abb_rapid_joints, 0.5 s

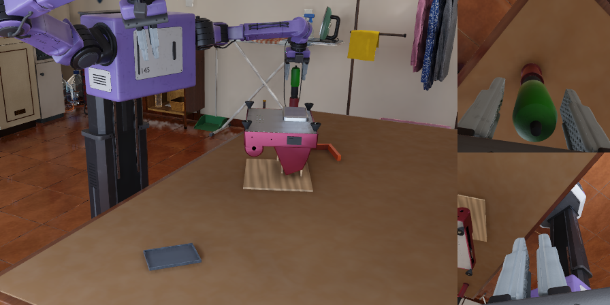R joints 140 64 66 97 2 -135 -59, 428 -295 422, -14 26 -95, -55 -83 -15, 14. L joints 100 126 87 93 -66 -121 -39, 156 736 193, -16 15 -98, 72 70 -1, 62. Torso joints 742. Base. Camera 1325 -1069 587, -61 72 -33, 76 65 1
T_ROB_R: MoveAbsJ [139.6,64.1,65.8,97.0,2.1,-135.4,-59.4], vmax, fine, tool0;
T_ROB_R: g_MoveTo 13.6;
T_ROB_L: MoveAbsJ [100.3,125.9,86.7,92.7,-66.5,-120.9,-39.0], vmax, fine, tool0;
T_ROB_L: g_MoveTo 62.5;
Set_torso [741.7];
Set_base [0.0,0.0,0.0];

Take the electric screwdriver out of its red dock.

T_ROB_R: MoveAbsJ [139.8,63.9,65.8,96.8,2.4,-135.6,-59.2], vmax, fine, tool0;
T_ROB_L: MoveAbsJ [100.6,126.0,86.0,92.7,-67.2,-120.0,-39.5], vmax, fine, tool0;
T_ROB_L: g_MoveTo 22.5;
Set_torso [740.5];
Set_base [-0.1,0.0,0.0];
